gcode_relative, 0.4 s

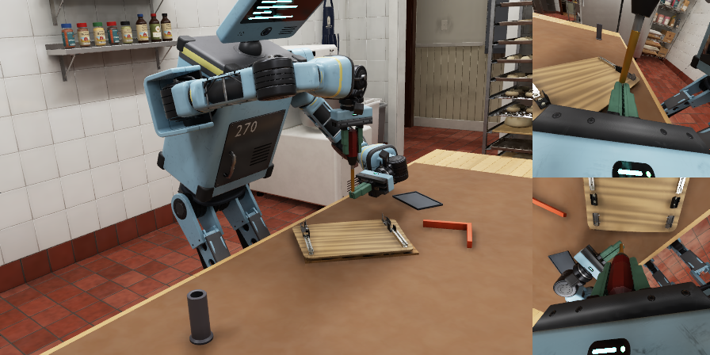R 405 82 993, 0 1 -100, -52 -85 -1, 30. L 405 92 850, -17 -97 -16, -98 17 0, 1. Base. Camera 1174 -1157 1352, -64 71 -29, 75 65 -6

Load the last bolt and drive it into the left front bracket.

T1 G91 G1 X-1.3 Y-0.9 Z0.3 A-0.1 B-0.1 C-1.2 S0.4
T2 G91 G1 X0.0 Y0.0 Z0.0 A0.0 B0.0 C0.0 S0.0
